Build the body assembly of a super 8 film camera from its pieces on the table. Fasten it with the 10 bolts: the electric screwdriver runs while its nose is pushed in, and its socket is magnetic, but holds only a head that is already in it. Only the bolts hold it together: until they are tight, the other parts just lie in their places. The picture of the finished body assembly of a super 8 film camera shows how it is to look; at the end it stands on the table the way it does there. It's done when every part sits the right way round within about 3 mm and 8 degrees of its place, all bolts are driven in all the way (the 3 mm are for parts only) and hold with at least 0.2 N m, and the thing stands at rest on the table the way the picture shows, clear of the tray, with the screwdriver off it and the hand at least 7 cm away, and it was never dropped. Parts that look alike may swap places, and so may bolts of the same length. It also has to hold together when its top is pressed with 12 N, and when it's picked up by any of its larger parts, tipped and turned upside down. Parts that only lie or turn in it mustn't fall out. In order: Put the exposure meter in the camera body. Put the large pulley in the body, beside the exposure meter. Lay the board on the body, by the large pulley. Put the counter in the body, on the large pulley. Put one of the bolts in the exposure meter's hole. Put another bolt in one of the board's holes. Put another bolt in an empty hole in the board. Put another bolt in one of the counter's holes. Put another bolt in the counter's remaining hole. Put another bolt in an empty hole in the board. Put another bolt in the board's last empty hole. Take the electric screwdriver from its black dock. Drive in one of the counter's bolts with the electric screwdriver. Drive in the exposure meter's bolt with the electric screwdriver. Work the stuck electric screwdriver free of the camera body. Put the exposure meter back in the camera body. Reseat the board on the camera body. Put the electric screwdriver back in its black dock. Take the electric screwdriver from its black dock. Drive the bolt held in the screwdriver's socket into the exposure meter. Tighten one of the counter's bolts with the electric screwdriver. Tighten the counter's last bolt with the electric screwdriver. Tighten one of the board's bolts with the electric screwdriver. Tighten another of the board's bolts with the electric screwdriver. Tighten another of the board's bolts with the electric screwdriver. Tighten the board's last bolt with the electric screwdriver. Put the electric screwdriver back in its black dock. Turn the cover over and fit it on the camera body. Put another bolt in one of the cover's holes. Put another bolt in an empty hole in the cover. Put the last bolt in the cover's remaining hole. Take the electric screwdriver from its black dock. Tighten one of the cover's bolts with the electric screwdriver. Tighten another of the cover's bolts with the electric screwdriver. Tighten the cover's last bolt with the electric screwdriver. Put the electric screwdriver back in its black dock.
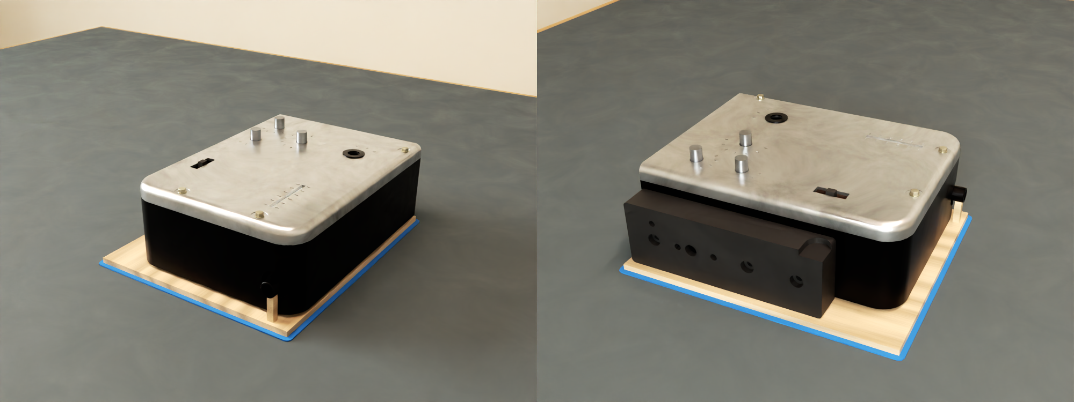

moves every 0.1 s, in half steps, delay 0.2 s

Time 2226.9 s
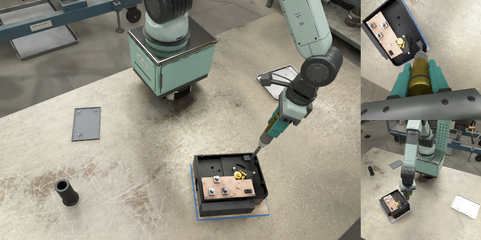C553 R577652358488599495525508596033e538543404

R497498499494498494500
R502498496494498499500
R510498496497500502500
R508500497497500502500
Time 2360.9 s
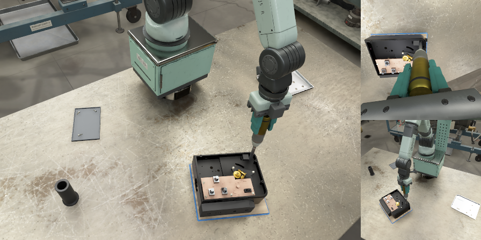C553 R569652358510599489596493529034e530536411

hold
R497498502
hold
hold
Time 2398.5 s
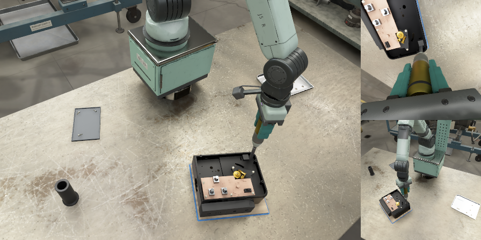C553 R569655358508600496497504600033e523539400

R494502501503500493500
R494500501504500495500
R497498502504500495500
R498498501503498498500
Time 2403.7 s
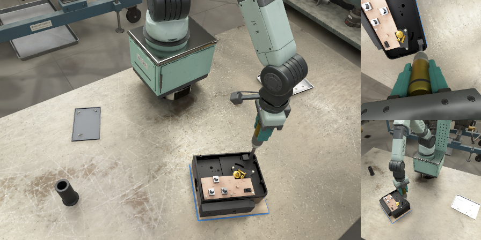C553 R569654356511599503497498600033e519541396

R502498499503500505500
R502498496505500508500
R503498498506500510500
R501500497505500508500
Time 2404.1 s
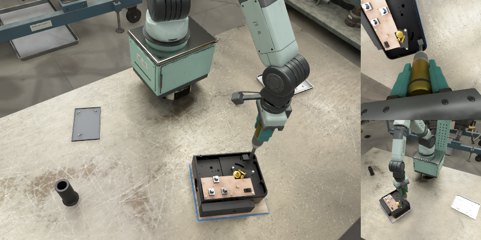C553 R569654355510599503497497600033e520541396

R496500498506500506500
R493500497507500503500
R494500499
hold
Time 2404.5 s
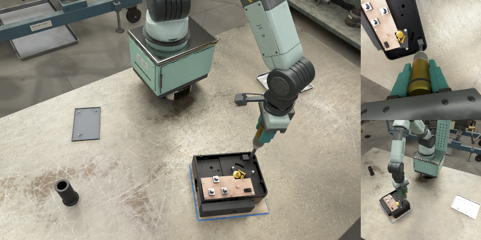C553 R570654354509599506497495600033e521542395

R498498501503500508500
R504498502502500511500
R507498503501498513500
R505498504
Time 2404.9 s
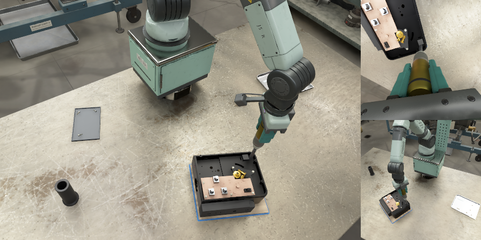C553 R570654354507600506498495600033e521542395

R502498503501500509500
R498500501
R494500499504498502500
R489500497504498500500
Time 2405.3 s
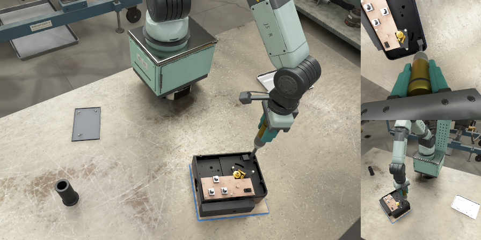C553 R571654355504600504498496600033e524543396

R492500498506500501500
R492498498506500501500
hold
R496500500
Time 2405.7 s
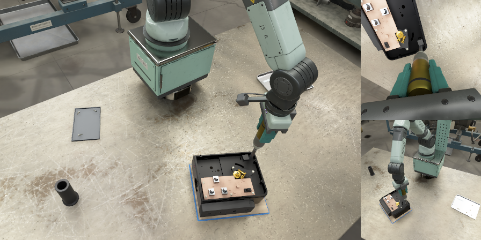C553 R570654354508600506497494600033e521543395

R499502503503498508500
R502498503501500509500
R505498504500500512500
R505498504
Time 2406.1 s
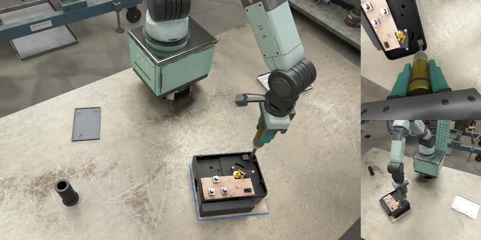C553 R570654354506600505497495600033e522543395

R501498502503500508500
hold
R493500500504498502500
R492500498504498500500
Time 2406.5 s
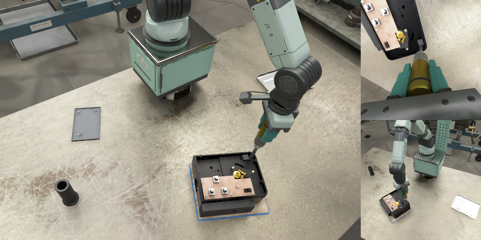C553 R571654355504600505498495600033e524543396

hold
R498498501
hold
hold
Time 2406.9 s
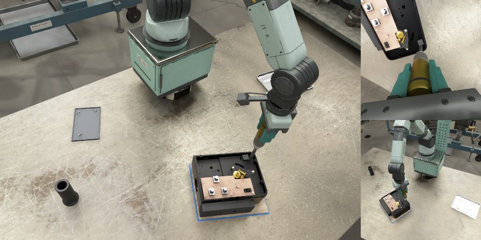C553 R570654354506600506497495600033e522543395

hold
hold
hold
hold
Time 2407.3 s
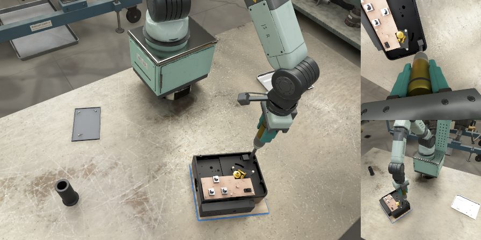C553 R570654354506600506497495600033e523543395

hold
hold
R498500501
R498502501503500505515
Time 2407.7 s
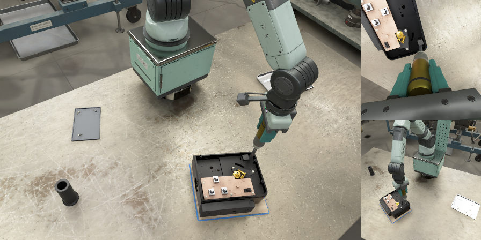C553 R570654354506600506497495600033e522543395

R498502501502500503509
hold
hold
hold
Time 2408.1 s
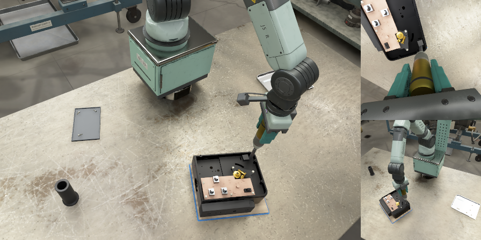C553 R570654355505600506497494600044e522543395

R500500500501500502500
hold
hold
hold
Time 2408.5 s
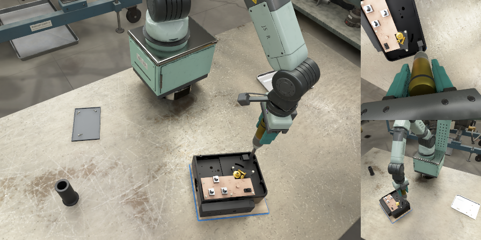C553 R570654355504600507497493600042e523543395

hold
hold
hold
hold
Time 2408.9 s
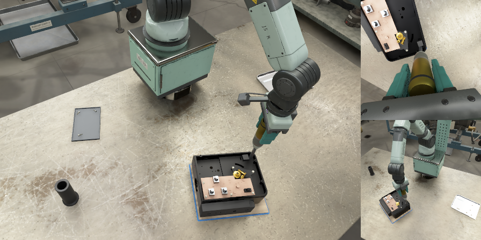C553 R570654354504600507497493600042e523543395

hold
hold
hold
hold
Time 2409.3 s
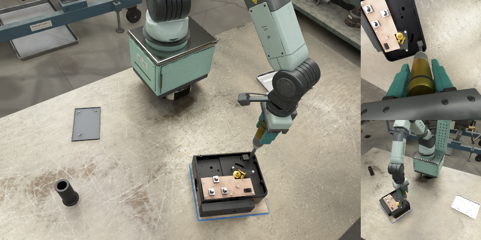C553 R570654354504600507497493600042e523543395

hold
hold
hold
hold
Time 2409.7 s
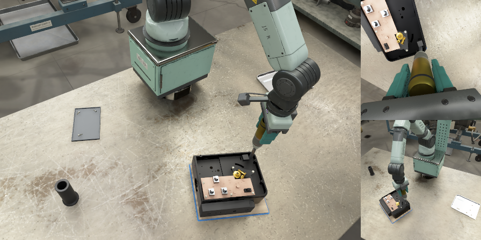C553 R570654354504600507497493600042e523543395

hold
hold
hold
hold
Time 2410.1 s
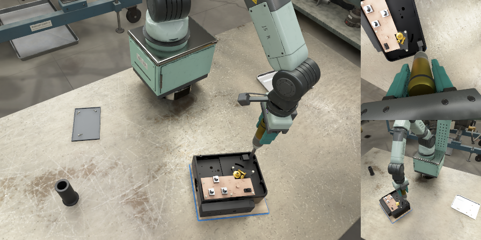C553 R570654354504600507497493600042e523543395

hold
hold
hold
hold
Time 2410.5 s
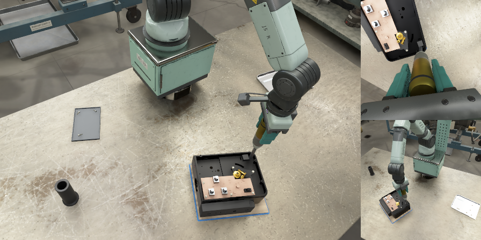C553 R570654355504600507497493600042e523543395

hold
hold
hold
hold
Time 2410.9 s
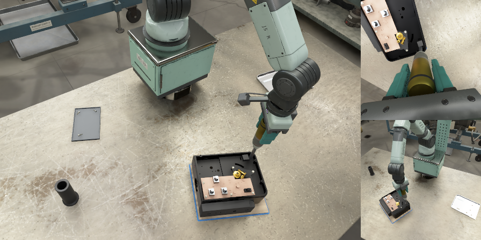C553 R570654354504600507497493600042e523543395

hold
hold
hold
hold
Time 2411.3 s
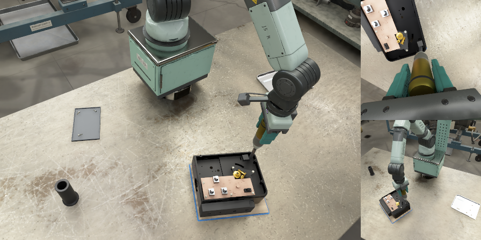C553 R570654354504600507497493600042e523543395

hold
hold
hold
hold
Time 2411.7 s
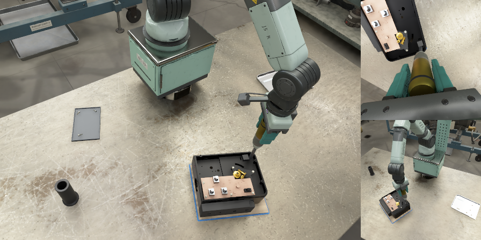C553 R570654354504600507497493600042e523543395

hold
hold
hold
hold
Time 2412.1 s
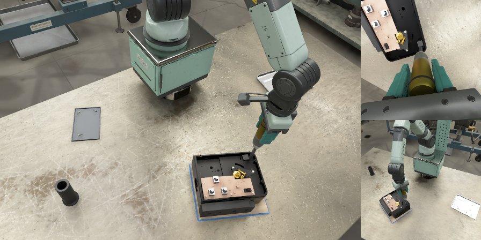C553 R570654354504600507497493600042e523543395

hold
hold
hold
hold
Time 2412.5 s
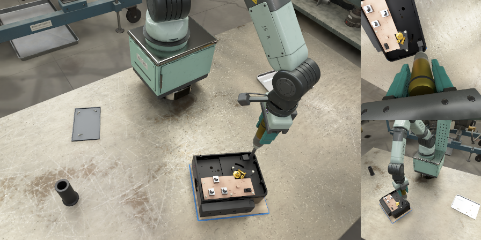C553 R570654354504600507497493600042e523543395

hold
hold
hold
hold
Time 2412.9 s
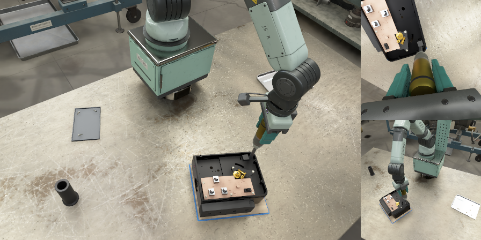C553 R570654354504600507497493600042e523543395

hold
hold
hold
hold
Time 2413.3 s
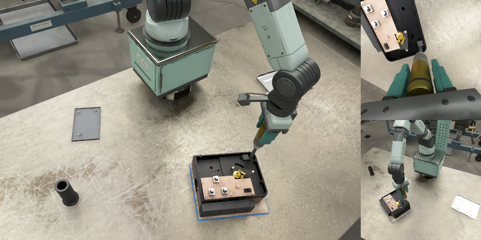C553 R570654354504600507497493600042e523543395

hold
hold
hold
hold
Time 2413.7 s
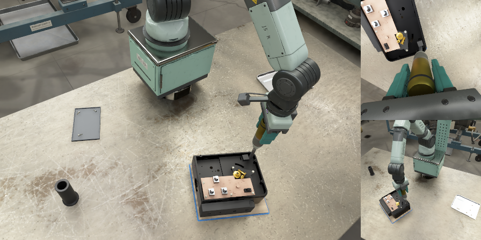C553 R570654354504600507497493600042e523543395

hold
hold
hold
hold
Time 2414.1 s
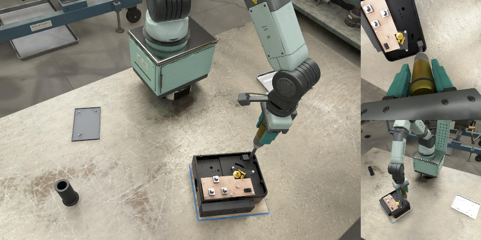C553 R570654355504600507497493600042e523543395

hold
hold
hold
hold
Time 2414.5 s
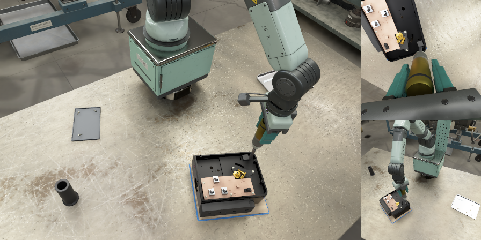C553 R570654355504600507497493600042e523543395

hold
hold
hold
hold
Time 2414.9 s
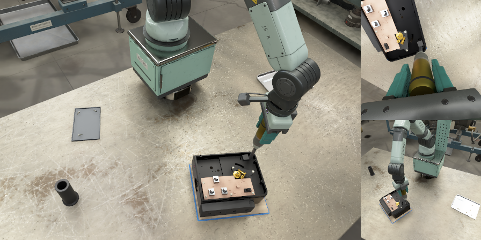C553 R570654355504600507497493600042e523543395

hold
hold
hold
hold
